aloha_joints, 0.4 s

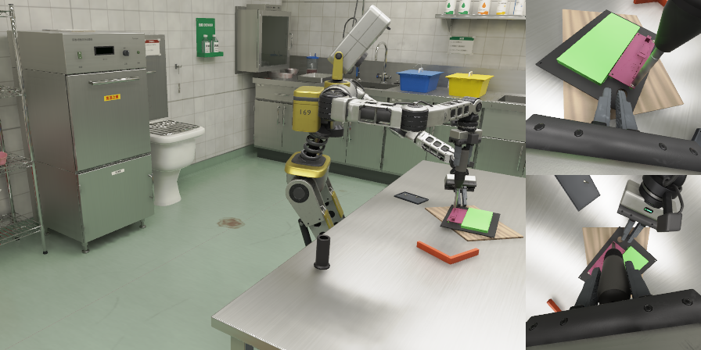R joints 89 22 -85 73 -93 94 -78, 530 -107 963, 0 0 -100, 78 62 0, 37. L joints 60 5 -77 37 -60 49 -82, 560 -72 787, 6 -80 -60, -100 -8 0, 10. Torso joints 402. Base. Camera 254 -1911 1443, -25 92 -31, 96 27 2
[1.048, 0.080, -1.353, 0.642, -1.046, 0.863, -1.433, 0.09, 1.549, 0.390, -1.478, 1.278, -1.615, 1.647, -1.354, 0.34, 0.402, 0.000, 0.000, 0.000]

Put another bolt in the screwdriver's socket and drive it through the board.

[1.056, 0.104, -1.371, 0.690, -1.062, 0.858, -1.399, 0.09, 1.583, 0.394, -1.462, 1.290, -1.593, 1.684, -1.346, 0.25, 0.402, 0.000, 0.000, 0.000]
